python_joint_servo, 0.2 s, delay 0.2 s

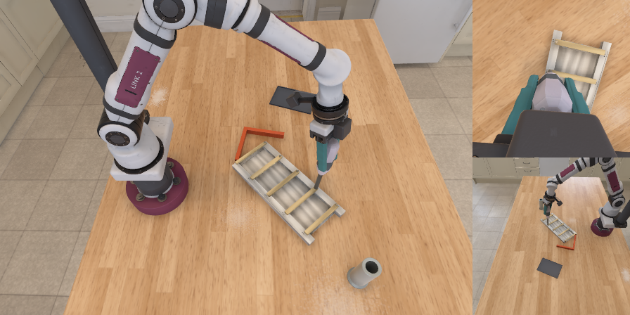R joints -3 28 98 -27 54 39, 451 -12 923, 15 -14 -98, -67 -74 0, 33. Camera 282 -392 1489, -7 57 -82, 100 3 -6
arm.servo_j([-0.058, 0.494, 1.703, -0.466, 0.938, 0.677])
arm.gripper.move(0.033)

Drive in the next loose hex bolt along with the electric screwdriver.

arm.servo_j([-0.058, 0.495, 1.705, -0.465, 0.934, 0.688])
arm.gripper.move(0.023)
